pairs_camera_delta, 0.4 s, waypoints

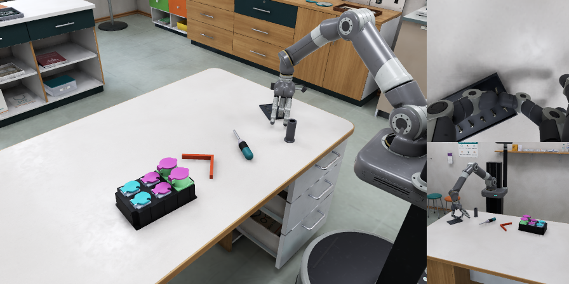R 332 -137 1770, -4 88 47, -25 44 -86, 0, tips 0 -12 158, 30 105 171, 0 10 161, -30 109 170. Base. Camera 915, 1 -82 -57

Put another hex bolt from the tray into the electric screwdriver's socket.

thumb thumb_x=+0 thumb_y=+3 thumb_z=-1 index index_x=+0 index_y=+1 index_z=+0 middle middle_x=+0 middle_y=-6 middle_z=-4 ring ring_x=+0 ring_y=+5 ring_z=-4
